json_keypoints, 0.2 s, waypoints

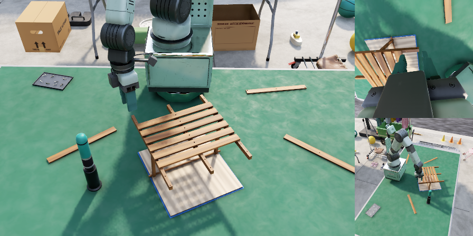R 363 -148 223, 9 5 -99, -86 -49 -10, 38. Camera 1165 22 910, -73 -2 -68, -2 100 0
{"arm": {"points": [352.3, -154.5, 342.4, 388.0, -134.1, 225.9, 337.9, -162.8, 220.0]}}

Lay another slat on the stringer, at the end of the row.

{"arm": {"points": [352.0, -242.3, 299.1, 385.0, -222.8, 181.8, 335.8, -253.4, 177.2]}}
